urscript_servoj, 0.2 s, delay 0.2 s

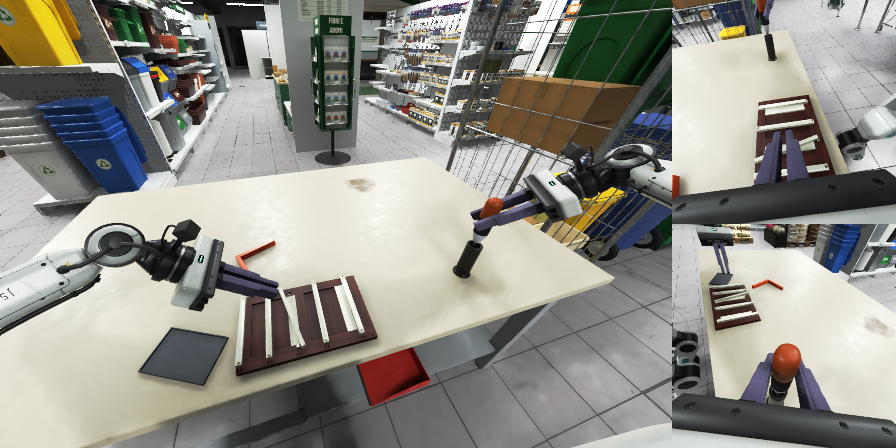R joints 63 82 -60 64 -46 81 -81, 491 -494 193, 40 64 -65, 85 -53 0, 35. L joints 72 44 -79 98 -68 55 -51, 471 28 131, -2 -74 -67, -100 3 0, 8. Torso joints 313. Base. Head -16 38. Camera 153 -24 535, 76 -22 -62, -28 -96 0
servoj([1.0977, 1.4283, -1.0490, 1.1216, -0.8049, 1.4053, -1.4065]) # right
rq_move(184) # right
servoj([1.2566, 0.7754, -1.3759, 1.7023, -1.1807, 0.9633, -0.8892]) # left
rq_move(239) # left
set_torso([0.313])
set_base([0.000, 0.000, 0.0000])
set_head([-0.2787, 0.6622])

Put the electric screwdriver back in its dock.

servoj([1.0541, 1.4279, -1.0626, 1.1231, -0.7819, 1.3686, -1.4441]) # right
rq_move(204) # right
servoj([1.2563, 0.7763, -1.3759, 1.7030, -1.1806, 0.9629, -0.8893]) # left
rq_move(237) # left
set_base([0.000, 0.000, -0.0002])
